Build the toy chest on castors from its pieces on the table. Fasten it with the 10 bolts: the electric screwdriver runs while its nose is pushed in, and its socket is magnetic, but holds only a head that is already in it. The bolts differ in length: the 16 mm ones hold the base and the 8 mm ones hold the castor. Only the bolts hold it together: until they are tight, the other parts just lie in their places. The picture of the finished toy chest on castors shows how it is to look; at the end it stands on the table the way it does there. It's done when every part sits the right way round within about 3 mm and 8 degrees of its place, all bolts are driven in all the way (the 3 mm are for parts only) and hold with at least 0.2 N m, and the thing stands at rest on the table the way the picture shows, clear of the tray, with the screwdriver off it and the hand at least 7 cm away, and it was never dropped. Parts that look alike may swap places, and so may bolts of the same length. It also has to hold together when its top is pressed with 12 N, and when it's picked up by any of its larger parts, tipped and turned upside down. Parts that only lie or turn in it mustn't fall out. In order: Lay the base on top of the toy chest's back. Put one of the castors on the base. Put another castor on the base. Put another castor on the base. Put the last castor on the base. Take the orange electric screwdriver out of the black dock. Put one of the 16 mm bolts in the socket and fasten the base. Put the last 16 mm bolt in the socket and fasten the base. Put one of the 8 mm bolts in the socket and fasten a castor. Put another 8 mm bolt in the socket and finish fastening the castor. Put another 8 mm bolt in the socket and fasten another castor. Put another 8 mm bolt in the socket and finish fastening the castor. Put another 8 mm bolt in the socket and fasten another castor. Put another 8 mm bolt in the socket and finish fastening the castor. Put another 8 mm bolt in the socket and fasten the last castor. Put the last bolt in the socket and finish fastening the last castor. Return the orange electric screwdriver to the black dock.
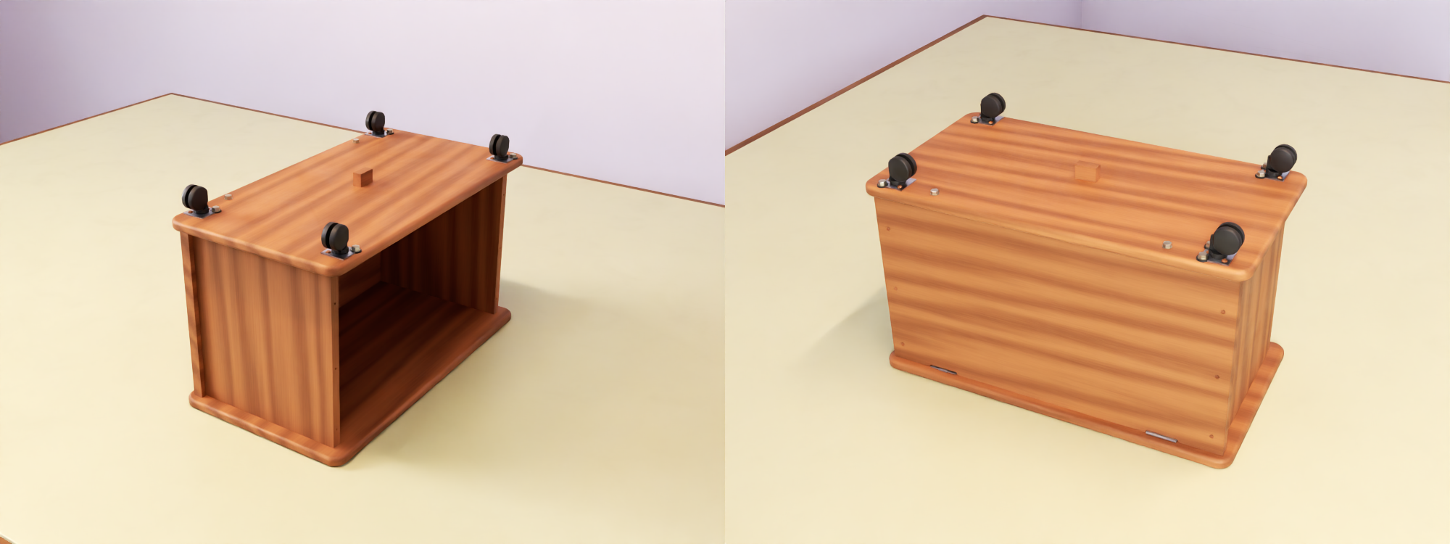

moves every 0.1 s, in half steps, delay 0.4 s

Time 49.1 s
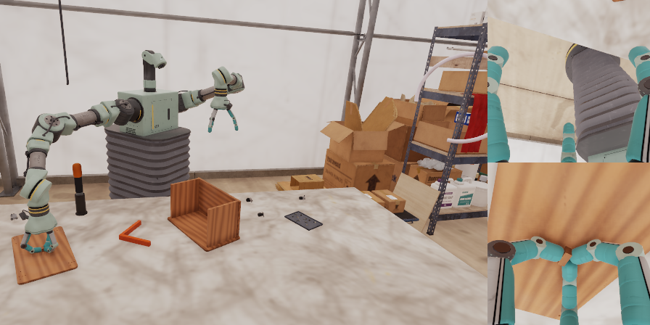C518 R337676498499600499580501560006t500485629i508506629m493506629e320580556 L476587640500600500452500412142t500582647i571459647m429459647e491541708

R500504504
hold
hold
R500506504
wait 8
R502504504
R502502504
R502496506
R502488506
R500474506
R500458506
R500440504t500511494i490492492m510492492
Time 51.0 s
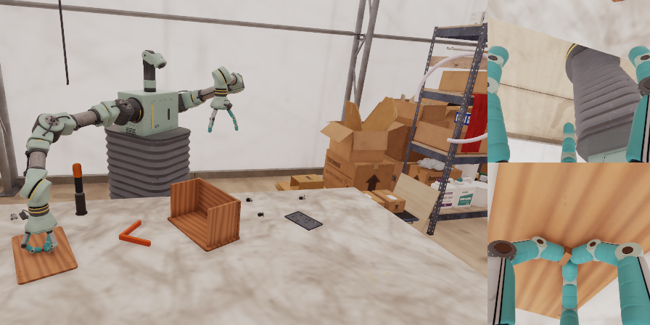C518 R337676498499600500580501560006t500485630i508506629m493506629e320580556 L476587640500600500452500412142t500582647i571459647m429459647e491541708

R499426503t500512493
R499424503
R498430501t500513492i489493491m511492491
R499444503
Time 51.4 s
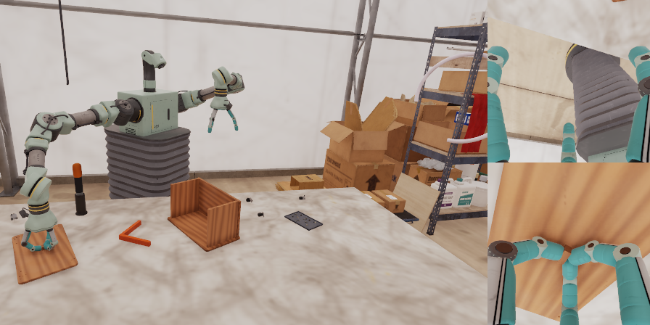C518 R337674499499600500580501560003t500485631i505505629m494505629e318578556 L476587639500600500452500412142t500582647i571459647m429459647e491541708

R499458503
hold
Ri489492490
R499490503
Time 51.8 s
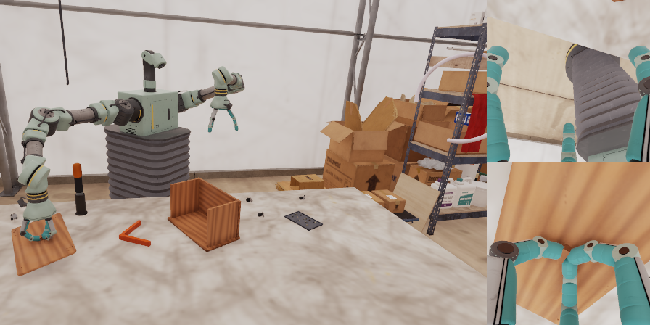C518 R337663499499600500580500560003t500486633i505505630m495505630e315574558 L476587640500600500452500412142t500582647i571459647m429459647e491541708

hold
hold
hold
hold
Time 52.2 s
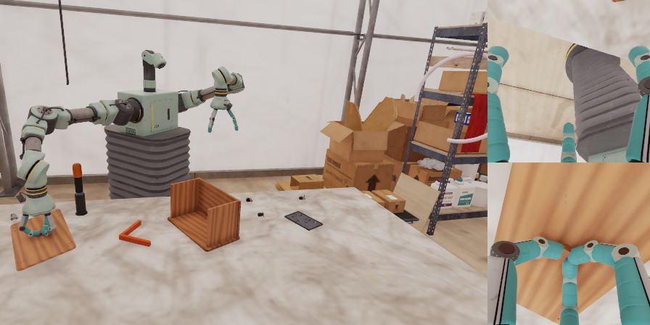C518 R337660499499600500580500560002t500486633i505505630m495505630e313572559 L476587640500600500452500412142t500582647i571459647m429459647e491541708

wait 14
R502492504
R505486507500496500500
R512478508500492500500
R518466512500486500500
R528454516500480500500
R539442521500472500500
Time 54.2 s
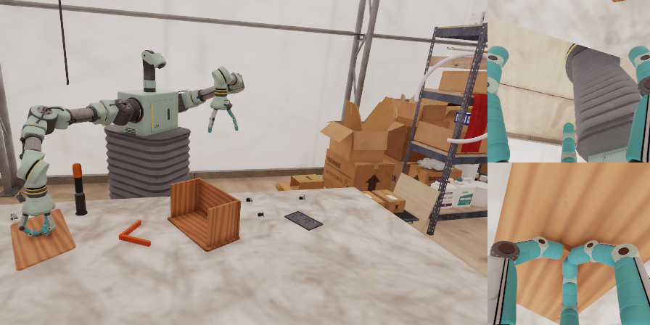C518 R337660498499600500580500560002t500486633i505505630m495505630e313572559 L476587640500600500452500412142t500582647i571459647m429459647e491541708

R549432523502466499500
R556420526501460497500
R563412526501456497500
R566406529501454497500
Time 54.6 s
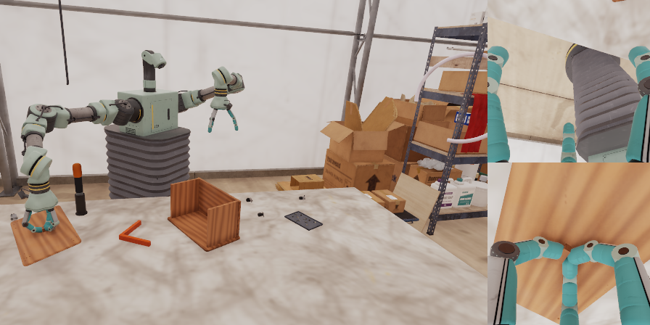C518 R340655500499600500576500565002t500486633i505505630m495505630e312571560 L476587640500600500452500412142t500582647i571459647m429459647e491541708

R567406531501452497500
R565406531501452497500
R564406529501452497500e517508489
R564408529501452497500
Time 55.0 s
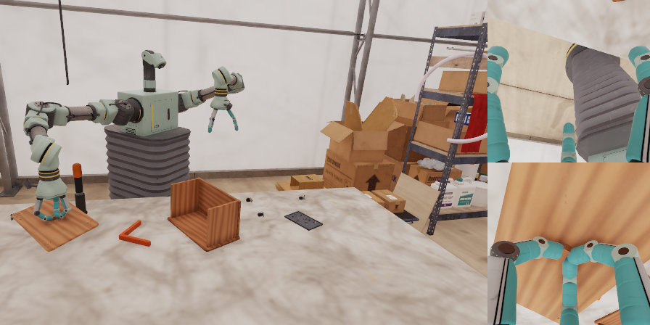C518 R349644503500600501561499579002t500486633i505505630m495505630e311569561 L476587640500600500452500412142t500582647i571459647m429459647e491541708

R564412529501452497500
R568422532501450497500
R568434534501450497500
R571446535500448496500
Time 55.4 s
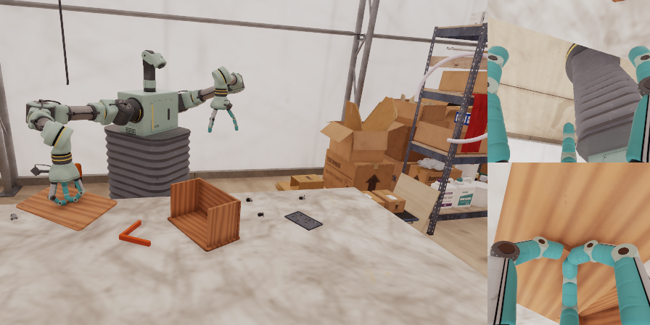C518 R359631507501600502539498592002t500486633i505505630m495505630e312567561 L476587640500600500452500412142t500582647i571459647m429459647e491541708

R573458535500448496500
R576472536500448496500
R576482536500446496500
R577490535500446496500
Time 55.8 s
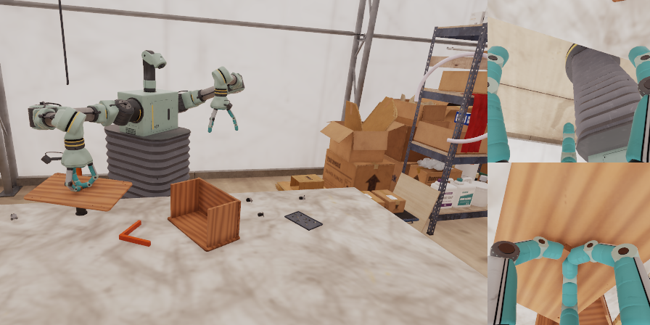C518 R369620512502600503514497599002t500486633i505505630m495505630e315569558 L476587640500600500452500412142t500582647i571459647m429459647e491541708

R575492534498446496500
R573494535498446496500
R572494537498446494500
R572494537500446494500
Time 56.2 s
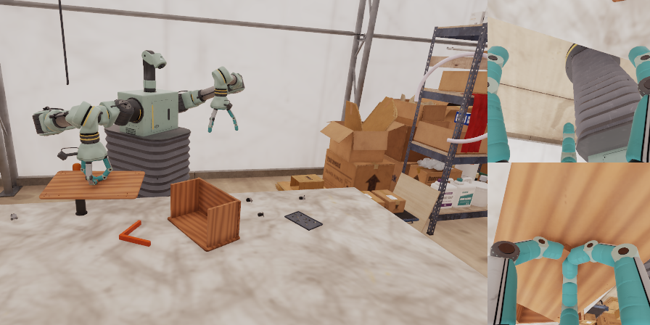C518 R380616517503600504487497599002t500486633i505505630m495505630e322574555 L476587640500600500452500412142t500582647i571459647m429459647e491541708

R574496536500446494500
R575496534500446494500e560508483
R577498535498446494500
R579496534498446494500
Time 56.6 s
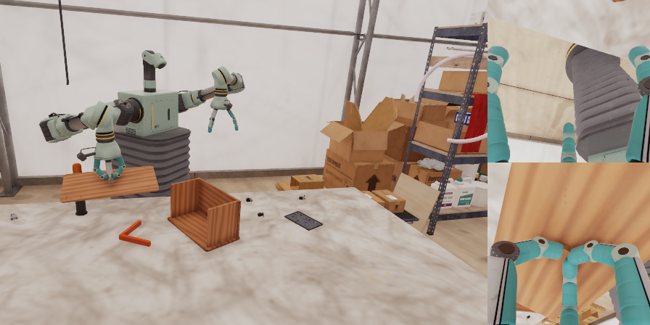C518 R392615521504600504459498591002t500486633i505505630m495505630e330578552 L476587640500600500452500412142t500582647i571459647m429459647e491541708

R580498536498446494500e564500486
R580498536498444494500
R579496534497446493500
R579494534497446493500
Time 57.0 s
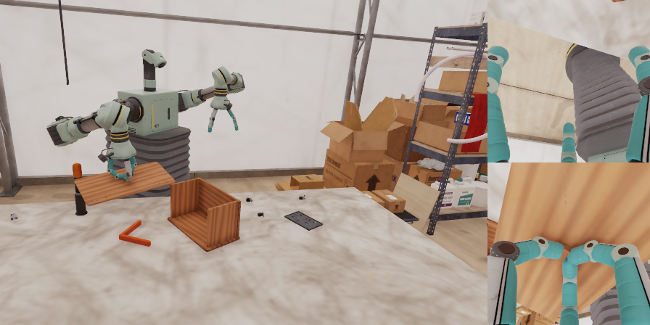C518 R403616526506600506435499576002t500486633i505505630m495505630e338581550 L476587640500600500452500412142t500582647i571459647m429459647e491540708

R578494532497446493500
R577494533497446493500
R576496536497446493500
R576498536497446493500
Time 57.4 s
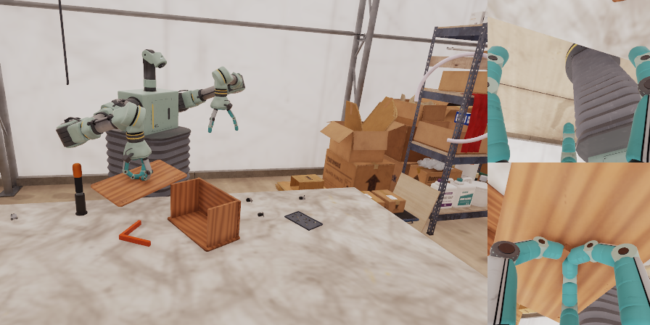C518 R415616531507600507416502555002t500486633i505505630m495505630e347581548 L477587640500600500452500412142t500582647i571459647m429459647e491540708

R576500536497446493500
R576502536497446493500
R574504538497446493500
R574508538496446491500
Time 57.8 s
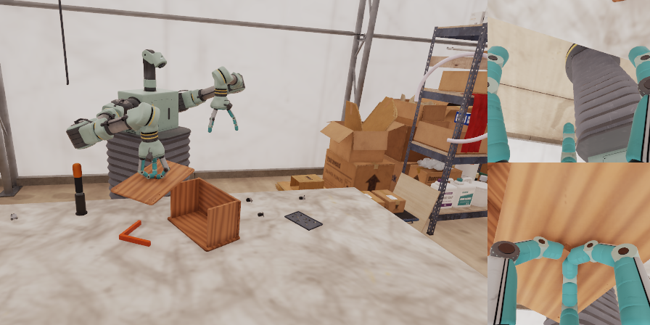C518 R427616536508599508405506529002t500486633i505505630m495505630e356581547 L476587640500600500452500412142t500582647i571459647m429459647e491540708

R574510538494446492500
R576510536494446492500
R576510536494446492500
R577510533496446491500
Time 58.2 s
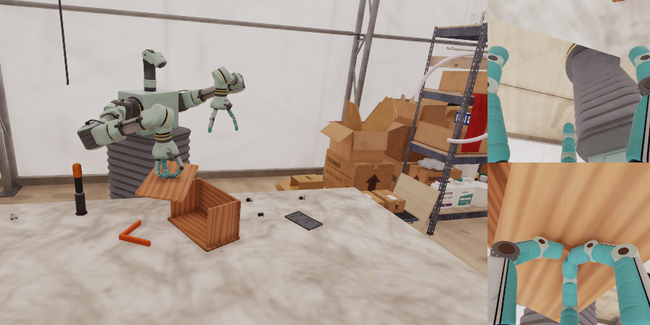C518 R438617541509599509400509501002t500486633i505505630m495505630e366581547 L476587640500600500452500412142t500582647i571459647m429459647e491540708

R575512534496446491500
R574514532496448491500
R567514531494452492500
R556518526495458493500
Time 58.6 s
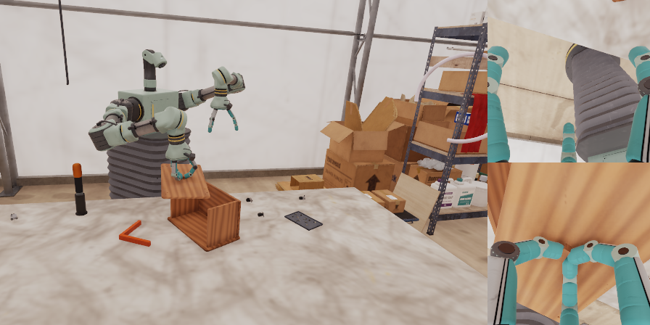C518 R450619546511599509405513473002t500486633i505505630m495505630e375582549 L476587640500600500452500412142t500582647i571459647m429459647e491540708

R546518522495466493500
R536518518498474494500
R525516513498482496500
R515512511
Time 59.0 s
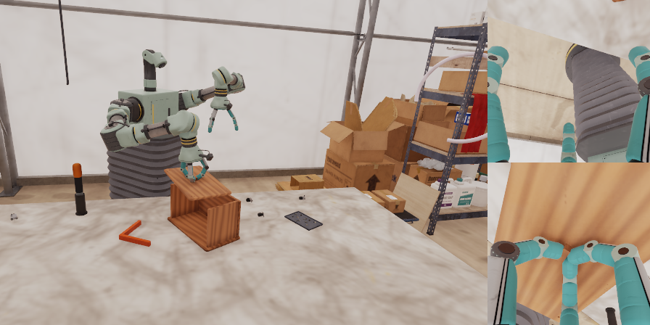C518 R461622551512599511416516449002t500486633i505505630m495505630e385582551 L477587640500600500452500412142t500582647i571459647m429459647e491540708

R508508508499494498500
hold
hold
hold
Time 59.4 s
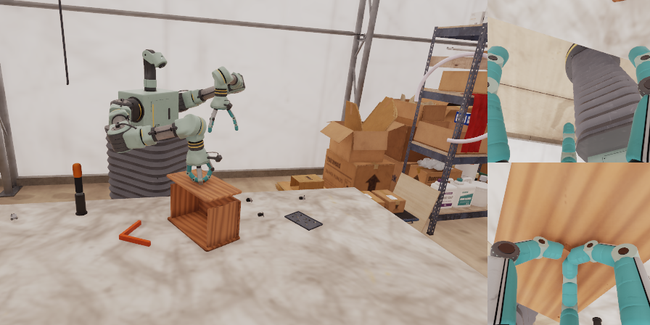C518 R467626553513598511424517437002t500486633i505505630m495505630e390584553 L476587640500600500452500412142t500582647i571459647m429459647e491540708

hold
hold
hold
hold
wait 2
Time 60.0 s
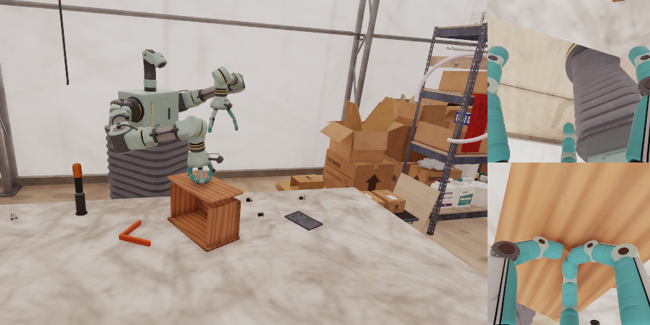C518 R468627553514598511425518436002t500486633i505505630m495505630e391584553 L476587640500600500452500412142t500582647i571459647m429459647e491540708

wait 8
R499496503501500502500
R499500503
R497504503
R497510503501500502500
R497516503502500504500
R496518502
R499516503
R499510503
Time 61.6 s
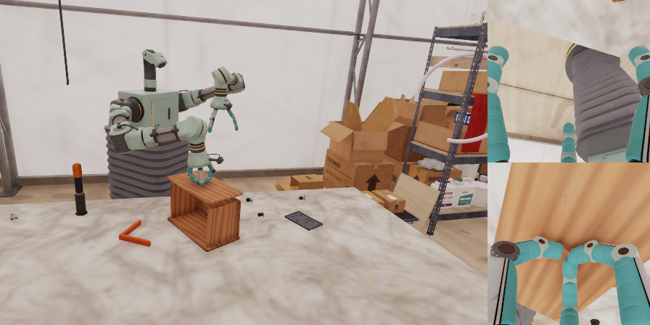C518 R468628553513599512425517436002t500486633i505505630m495505630e391584553 L476587640500600500452500412142t500582647i571459647m429459647e491540708

R499506503
hold
hold
hold
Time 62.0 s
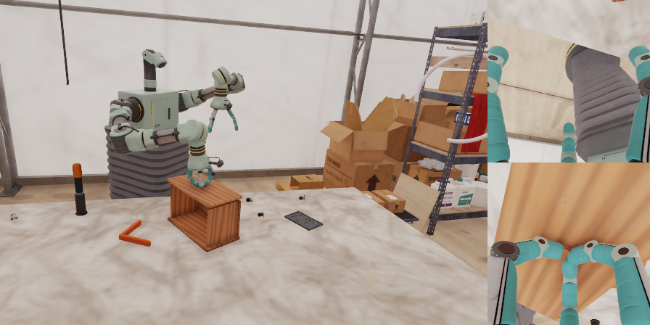C518 R467631553511599512425516436002t500486633i505505630m495505630e392586554 L476587640500600500452500412142t500582647i571459647m429459647e491540708

hold
hold
hold
Re504480498
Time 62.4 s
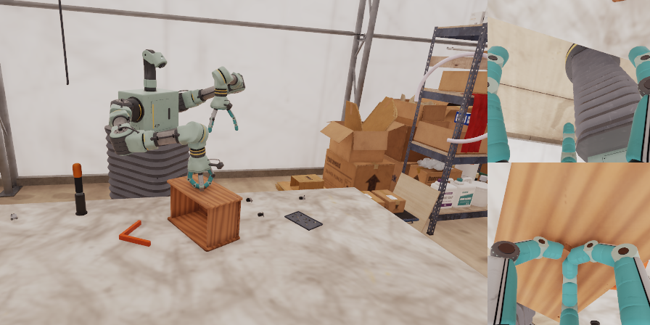C518 R467632553511599512425516436002t500486633i505505630m495505630e392586554 L476587640500600500452500412142t500582647i571459647m429459647e491540708

hold
hold
hold
hold
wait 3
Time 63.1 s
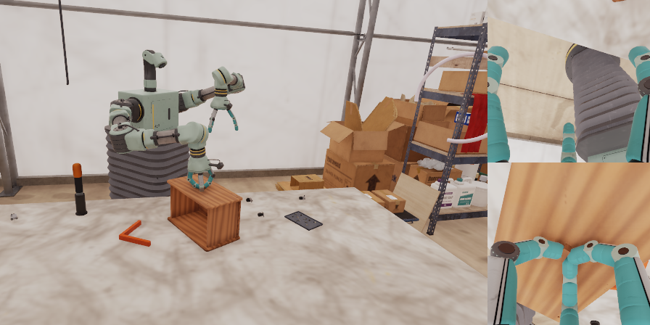C518 R467632553511599512425516436002t500486633i505505630m495505630e391584553 L476587640500600500452500412142t500582647i571459647m429459647e491540708

hold
R498498505
R498500505
R499502503
R499502503
hold
R499500503
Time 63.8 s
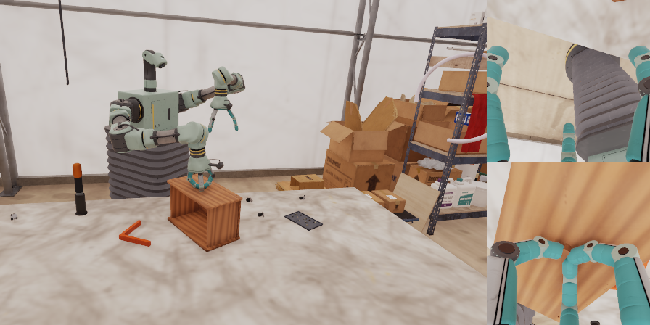C518 R467632553511599512425516436002t500486633i505505630m495505630e391584553 L476587640500600500452500412142t500582647i571459647m429459647e491540708

R499500503
hold
R500500504
hold
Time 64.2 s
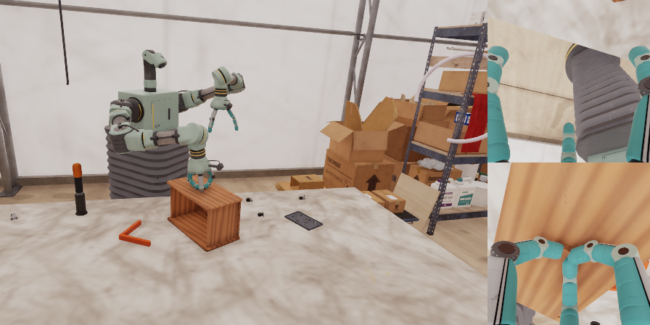C518 R467633553511599512425516436002t500486633i505505630m495505630e391585553 L476587640500600500452500412142t500582647i571459647m429459647e491540708

R499500503
Rt500514490i488491490m512491490
hold
Ri490492492
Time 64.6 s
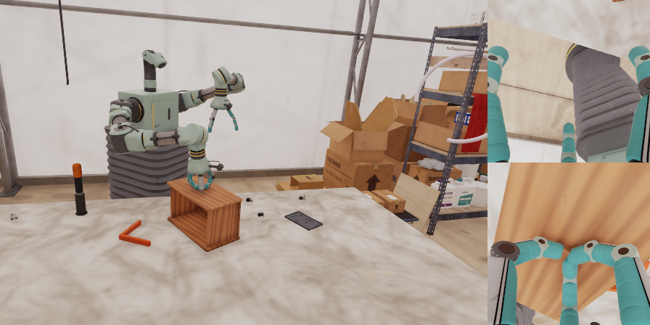C518 R467634553511599512425516436002t500486633i505505630m495505630e391585553 L476587640500600500452500412142t500582647i571459647m429459647e491540708

hold
hold
hold
Re504474498
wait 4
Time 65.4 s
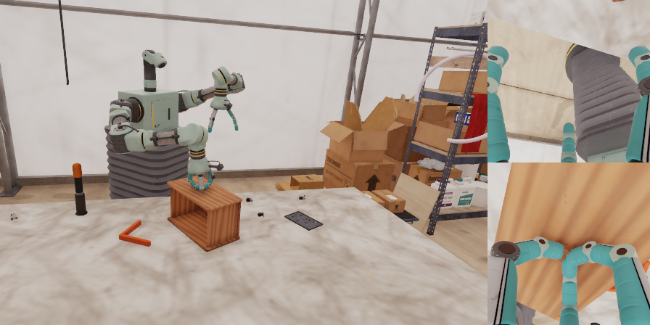C518 R467634553511599513425517436000t500486634i503504629m496504630e391585553 L476587640500600500452500412142t500582647i571459647m429459647e491540708

hold
hold
hold
hold
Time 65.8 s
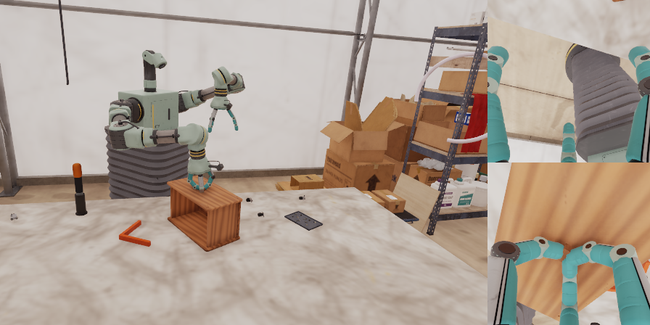C518 R467634553511599513425517436000t500486634i503504629m496504630e391582553 L476587640500600500452500412142t500582647i571459647m429459647e490541708

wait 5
Rt500513491i491493493m509493492
Rt500508495i498497498m503497498
Rt500503498i505501502m495501502
Rt500501499i507503504m493502503
hold
R497498503t500502499i505501503m496501502
Rt500498499i508503502m493503502
Rt500498498i509504502
Rm493504501
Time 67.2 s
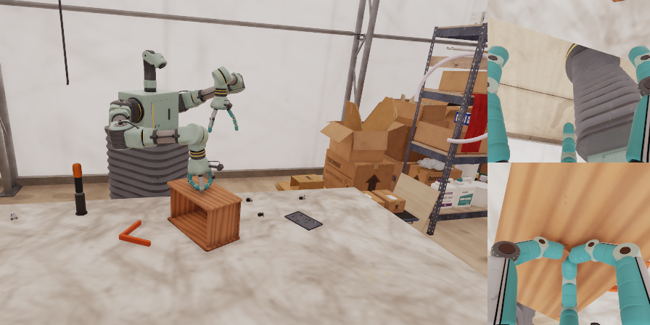C518 R467634553511599512425517436006t500486633i507505631m492505632e391582553 L476587640500600500452500412142t500582647i571459647m429459647e490540708

R499498503i506503502
Rt500497501i507504502m494504501
R499498503t500498501
R499496503t500495501i509505502m493504501
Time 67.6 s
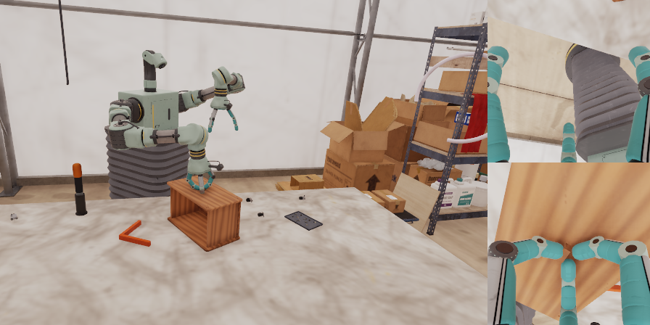C518 R467634553511599512425516436014t500484632i513507632m487507632e391581553 L476587640500600500452500412142t500582647i571459647m429459647e490540708

R500494504t500498500i507504502m496503501
R500484504t500496500i508505501m494504500
R502470504t500498500i505504501m497503500
R511448500497500503500i502502501m501499500
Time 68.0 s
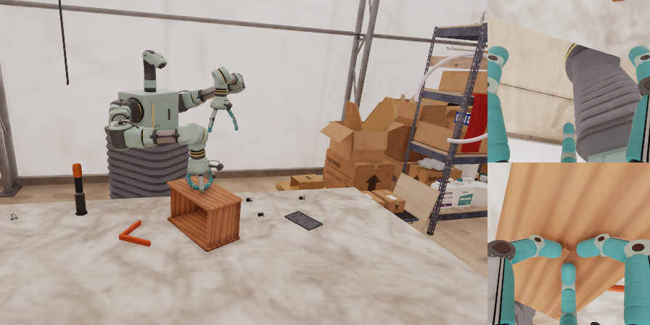C518 R467634553511599512425516436023t500482633i518509632m482510633e391581553 L476587640500600500452500412142t500582647i571459647m429459647e490540708

R524428494492500508500i496498500m504498500
R542414487488500512500i494497499m504497500
R557408481483498516500i495497499
R559414480481500517500
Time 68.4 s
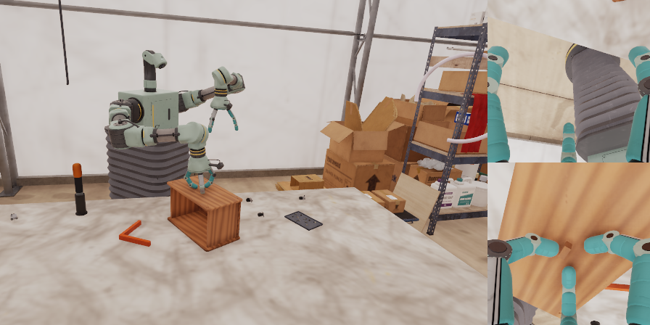C518 R467632553511599512425516436036t500478633i525514633m477514633e391581553 L476587640500600500452500412142t500582647i571459647m429459647e490540708

R550428484485500515500
R531448491489500509500
R516468496493500505500
R504484500
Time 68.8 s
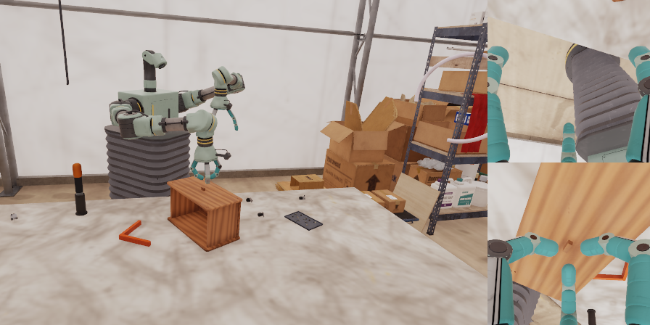C518 R474620550505600507424508435029t500478633i520512633m480511633e399572556 L476587640500600500452500412142t500582647i571459647m429459647e490540708

hold
hold
hold
hold
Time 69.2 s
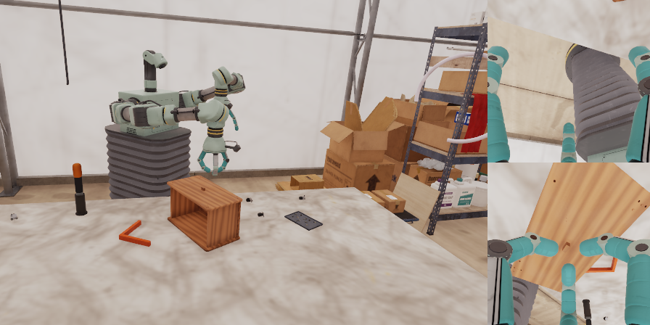C518 R479612548500600501424501435028t500478633i519511633m481511633e410563563 L477587640500600500452500412142t500582647i571459647m429459647e490540708

hold
hold
hold
hold
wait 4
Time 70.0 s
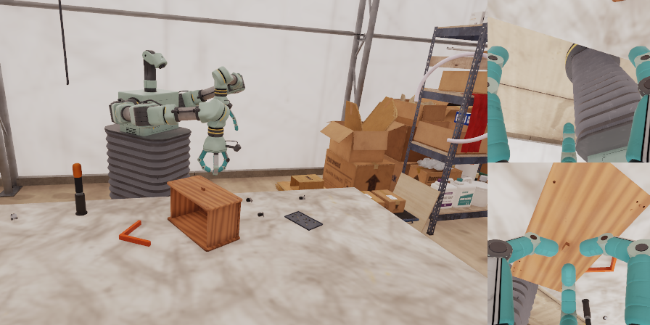C518 R479612548500600501424500435028t500478633i519511633m481511633e411562564 L476587640500600500452500412142t500582647i571459647m429459647e490540708

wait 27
B500500495
B500500483
B500501466
B500502451
B501502438
B501502429
B501502424
B500502423
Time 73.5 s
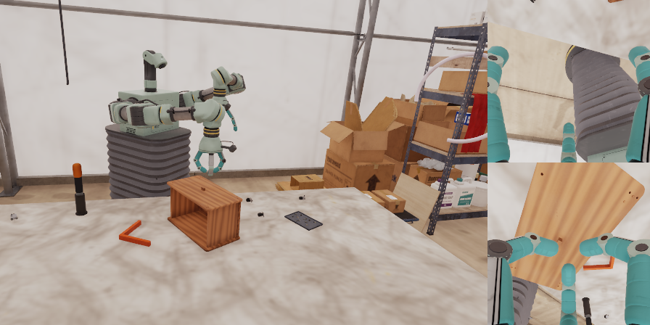C518 R473612544499600500421500438028t500478633i519511633m481511633e405563563 L474587636500600500449500414142t500582647i571459647m429459647e491540703

B500502426
B500502433
B501501444
B501501457
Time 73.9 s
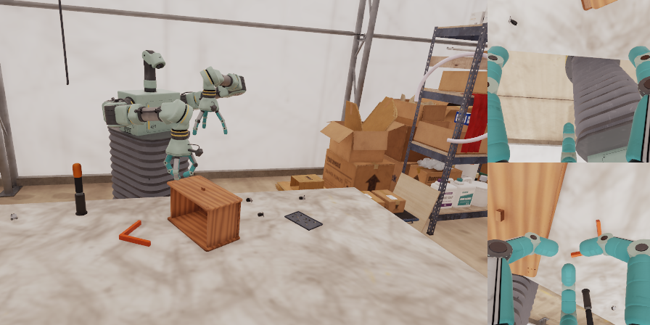C518 R445612529500600501411500454028t500478633i519511633m481511633e381562560 L463587619500600500434500425142t500582647i571459647m429459647e492540682

B500501473
hold
hold
hold
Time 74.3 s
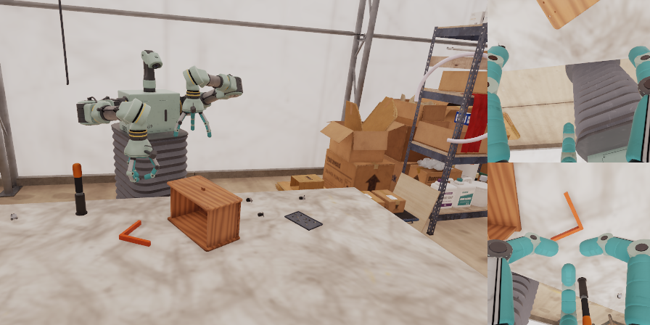C518 R413612520500600501404500471028t500478633i519511633m481511633e357563562 L448587604500600500421500439142t500582647i571459647m429459647e489540661

hold
hold
hold
hold
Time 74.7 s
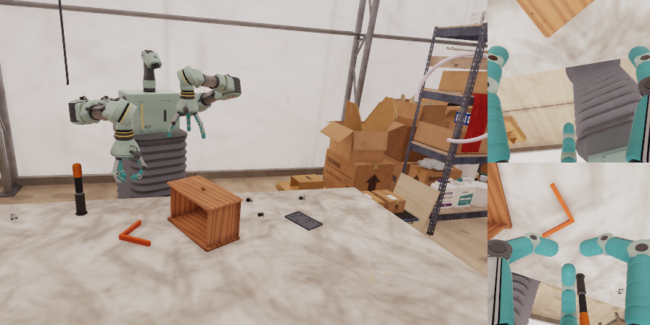C518 R405612518500600501403500476028t500478633i519511633m481511633e351563563 L444587601500600500418500443142t500582647i571459647m429459647e487540656

hold
hold
hold
hold
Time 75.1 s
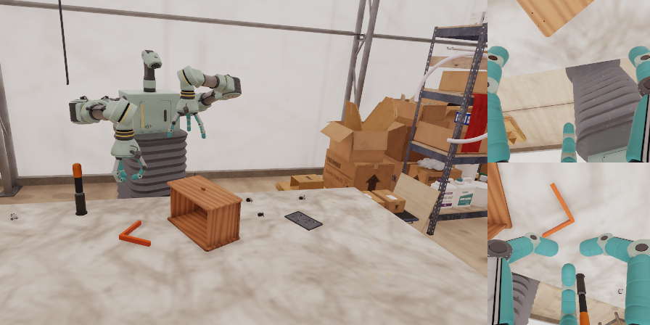C518 R405612518500600501403500476028t500478633i519511633m481511633e351563563 L444587601500600500418500443142t500582647i571459647m429459647e487540655

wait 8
L502500506t500499501i498501501m502501501
L510506509500502500500t500494502i492505503m508505503
L522516512500506500500t500487504i483510506m517510506
L543534519500512500500t500474505i467519506m533519506
L561552527500520500500t500474503i466520502m534520502
L582568535500526500500t500470500i461522495m539522495
L595580541500530500500t500480497i474515493m526515493
